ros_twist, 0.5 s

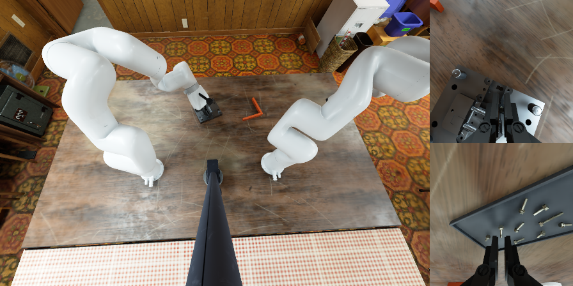R 361 -697 42, -8 34 -94, -97 -22 0, 8. L 382 24 57, -38 -40 -83, -73 69 0, 6. Camera -104 -3 782, 36 -2 -93, -5 -100 0

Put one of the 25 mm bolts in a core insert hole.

right_twist: {linear: {x: -0.001, y: 0.000, z: -0.014}, angular: {x: 0.00, y: 0.00, z: 0.00}}
right_gripper: {position: 0.009}
left_twist: {linear: {x: -0.003, y: 0.004, z: -0.005}, angular: {x: 0.00, y: 0.00, z: 0.00}}
left_gripper: {position: 0.000}
